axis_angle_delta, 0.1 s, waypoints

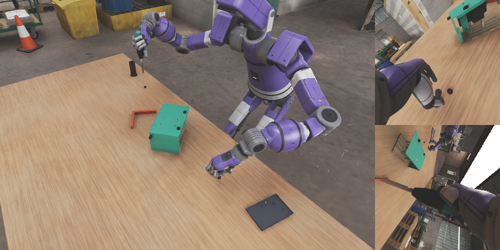R 567 -362 355, 94 -6 -34, 6 100 0, 0, tips 65 96 78, 21 36 85, 5 31 77, -12 23 56. L 556 298 45, 2 -2 -100, -86 51 -3, 13, tips 17 -27 107, 17 -66 108, 6 -43 74, -10 -41 66. Base. Camera 1036 726 845, -46 -61 -65, -80 60 0

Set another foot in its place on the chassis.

right position: -0.1 0.0 0.1; rotation: -0.03 0.36 0.93 0.8; thumb: -0.1 -0.1 0.2; index: 0.0 0.0 -0.9; middle: 0.0 0.1 -0.8; ring: 0.0 0.5 -0.5
left position: 0.2 1.1 -0.5; rotation: -0.71 0.31 0.64 0.1; gripper: 1.3; thumb: 0.0 0.0 0.0; index: 0.0 0.0 0.0; middle: 0.0 0.0 0.0; ring: 0.0 0.0 0.0
base: 0.0 0.0 0.0
